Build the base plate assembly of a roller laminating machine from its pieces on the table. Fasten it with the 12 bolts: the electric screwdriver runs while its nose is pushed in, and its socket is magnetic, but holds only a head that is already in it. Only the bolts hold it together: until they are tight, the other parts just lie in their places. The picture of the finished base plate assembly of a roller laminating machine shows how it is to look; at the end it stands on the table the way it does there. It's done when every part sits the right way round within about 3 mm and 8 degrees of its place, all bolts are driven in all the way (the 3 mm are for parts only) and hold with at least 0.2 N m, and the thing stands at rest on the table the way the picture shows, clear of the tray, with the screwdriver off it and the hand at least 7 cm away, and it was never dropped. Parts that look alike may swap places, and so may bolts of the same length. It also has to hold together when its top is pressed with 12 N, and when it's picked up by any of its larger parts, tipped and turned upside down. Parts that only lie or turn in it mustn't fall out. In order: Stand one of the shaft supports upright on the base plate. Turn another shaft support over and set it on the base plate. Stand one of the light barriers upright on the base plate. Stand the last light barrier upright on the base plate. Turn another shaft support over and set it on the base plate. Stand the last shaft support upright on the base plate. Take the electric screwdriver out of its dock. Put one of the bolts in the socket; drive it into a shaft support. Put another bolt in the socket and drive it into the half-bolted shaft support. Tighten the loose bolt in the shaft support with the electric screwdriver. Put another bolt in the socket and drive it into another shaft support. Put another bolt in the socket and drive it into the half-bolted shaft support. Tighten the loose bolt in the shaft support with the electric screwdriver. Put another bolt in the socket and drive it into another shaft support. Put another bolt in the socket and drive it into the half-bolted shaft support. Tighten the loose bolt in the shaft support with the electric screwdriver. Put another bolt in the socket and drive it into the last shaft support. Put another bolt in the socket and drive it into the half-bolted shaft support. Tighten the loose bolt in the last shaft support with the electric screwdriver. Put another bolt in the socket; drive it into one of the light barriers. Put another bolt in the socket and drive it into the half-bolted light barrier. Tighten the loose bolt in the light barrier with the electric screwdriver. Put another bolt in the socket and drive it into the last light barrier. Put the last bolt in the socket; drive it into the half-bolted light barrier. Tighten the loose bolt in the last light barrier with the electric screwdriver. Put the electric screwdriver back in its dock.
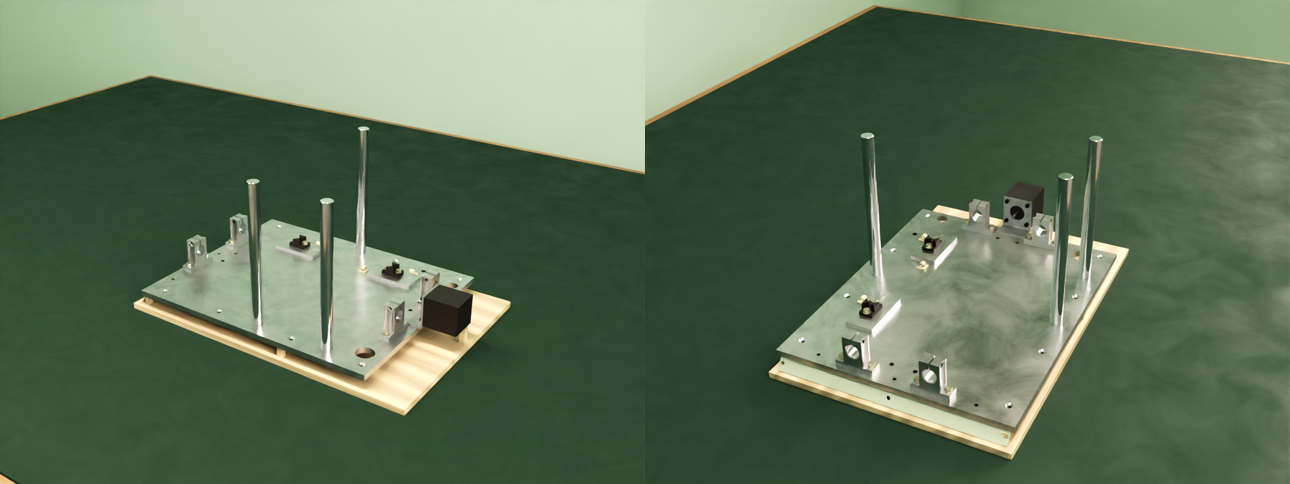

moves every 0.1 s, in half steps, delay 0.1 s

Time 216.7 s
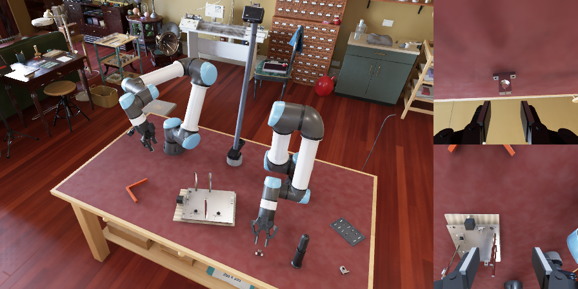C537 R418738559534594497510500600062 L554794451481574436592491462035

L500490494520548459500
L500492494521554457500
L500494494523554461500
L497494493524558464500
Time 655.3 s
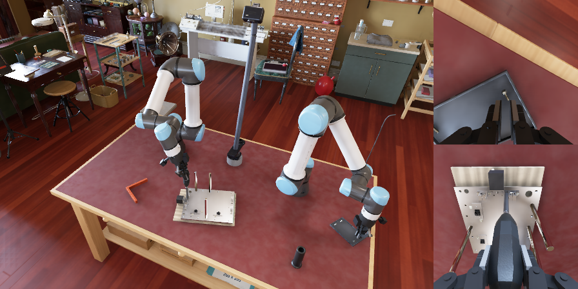C537 R463759525534594496510500599032 L679804469500600500506500400010

R500506500
hold
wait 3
R500506500
R500508500
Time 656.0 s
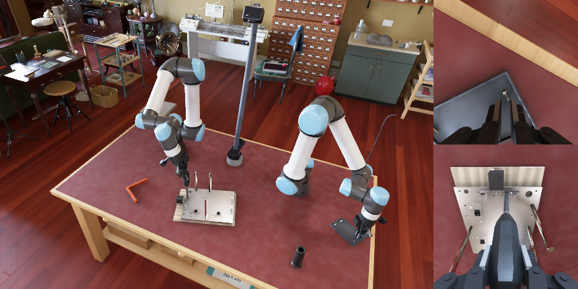C537 R463759525534594496510500599032 L679804469500600500506500400010

R500508500
R500508500
hold
R500510500
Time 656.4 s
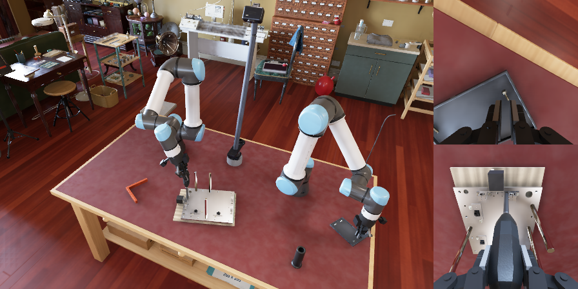C537 R463760525534594496510500599032 L679804469500600500506500400010

hold
hold
hold
hold
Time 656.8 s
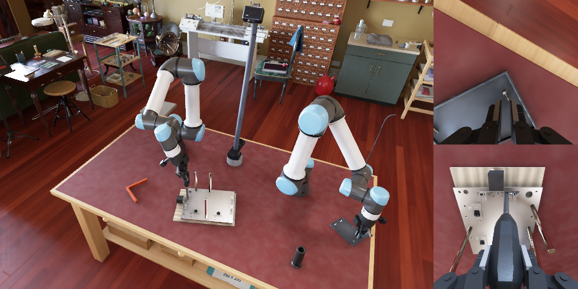C537 R463760525534594496510500599032 L679804469500600500506500400010

R501510502
hold
hold
L500500500500498500500
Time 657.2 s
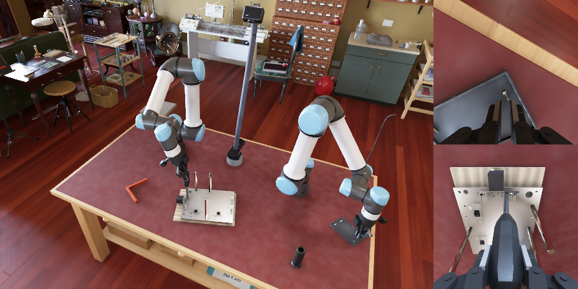C537 R463760525534594496510500599032 L679804469500600500506500400010

L500500500499494503500
L500502500499488507500
L502502499498480512500
R502510499 L503500497497474514500
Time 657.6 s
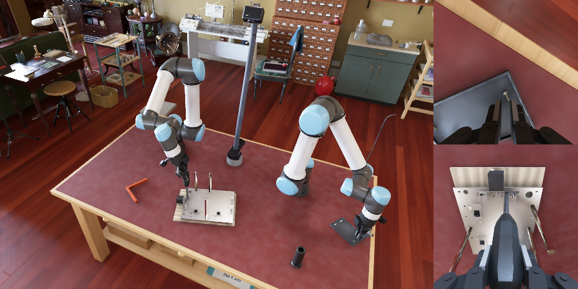C537 R463760525534594496510500599032 L679804469497600499513500401010

L502500499495470515500
L502500499495470515500
L504500499495470515500
L504502499495472515500
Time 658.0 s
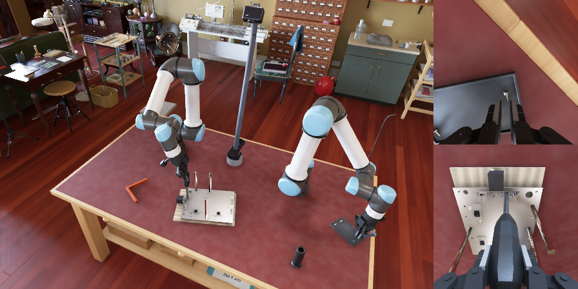C537 R463760525534594496510500599032 L679804469486599494534499406010

L502506499497480510500
L500508500498488505500
L500508500
R500510500 L500506500501500502503
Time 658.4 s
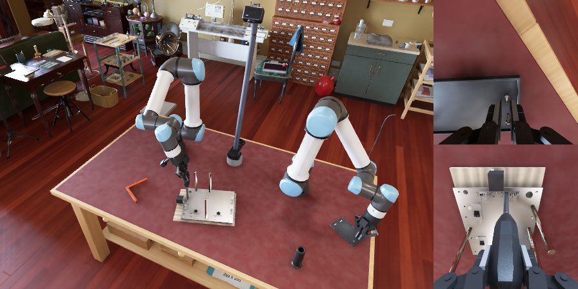C537 R463760525534594496510500599032 L680805469481598489547500412010

hold
L501502497500500500494
hold
hold
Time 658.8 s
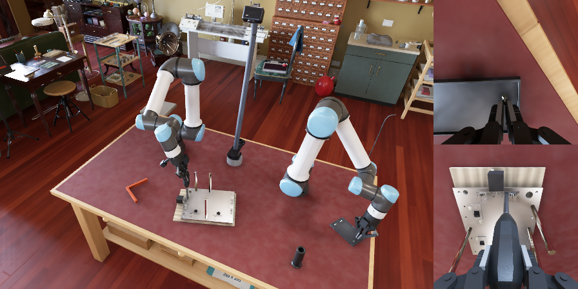C537 R463761525534594496510500599032 L680806468480597490547500412003

hold
hold
R500510500
hold
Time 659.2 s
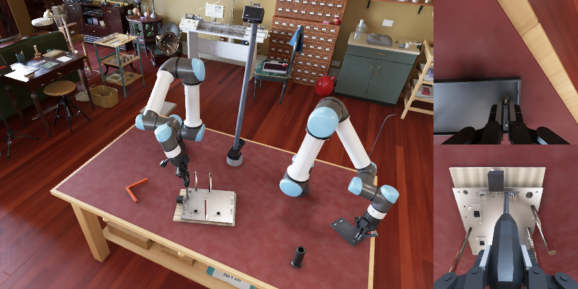C537 R463761525534594496510500599032 L680806468480597490547500412005

hold
hold
hold
hold
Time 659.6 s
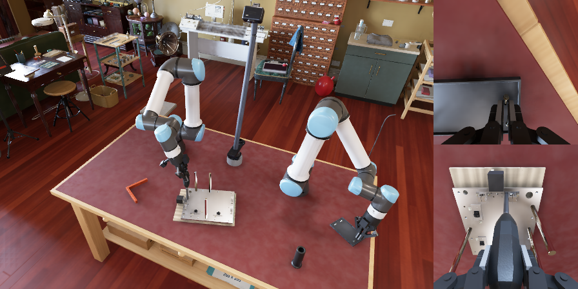C537 R463761525534594496510500599032 L680806468480597490547500412005

L500500504
R501510502 L497500508500500496500
L495502504507500486500
L498502501513500478500
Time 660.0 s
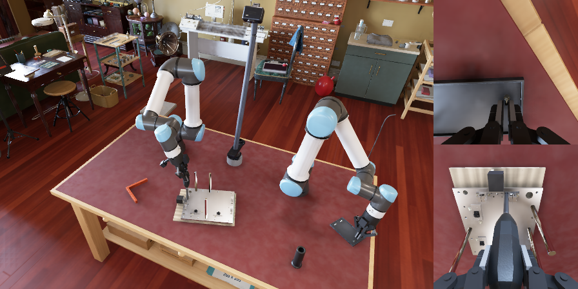C537 R463761525534594496510500599032 L679806469483598491547500412005

L500502500513500473500
L499502498512500476500
R500510500 L502502499507500486500
L503502503
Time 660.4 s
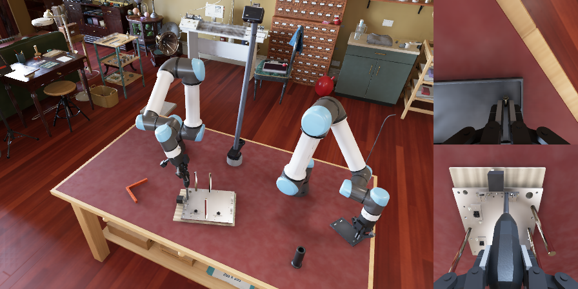C537 R463761525534594496509500600032 L679806469500600499547500412005

L503502503
L503504501
hold
hold
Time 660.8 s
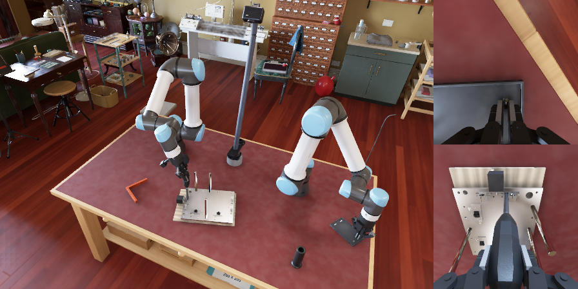C537 R463761525534594496510500599032 L680807470500600500547500412005

hold
hold
hold
L498502501
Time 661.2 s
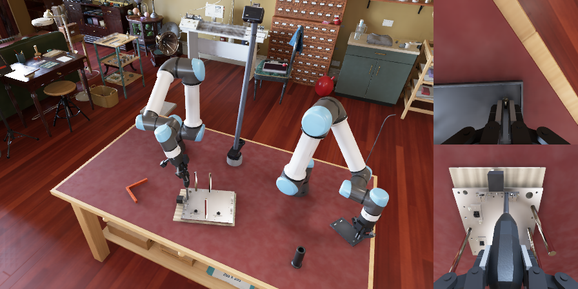C537 R463761525534594496510500599032 L680807470500600500547500412005

L498500501
hold
hold
hold
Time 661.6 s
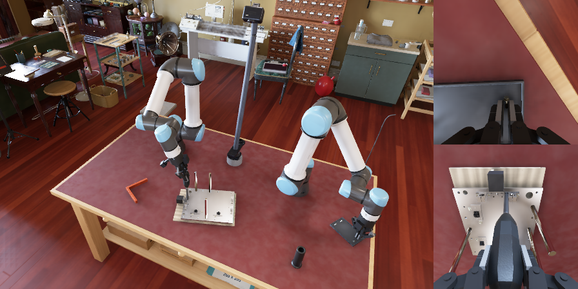C537 R463761525534594496510500599032 L680807470500600500547500412005

hold
hold
L500502500
hold
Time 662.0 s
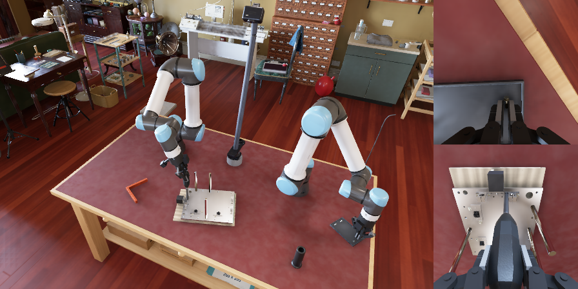C537 R463761525534594496510500599032 L680807470500600500547500412005

hold
hold
L500496500500500500497
hold
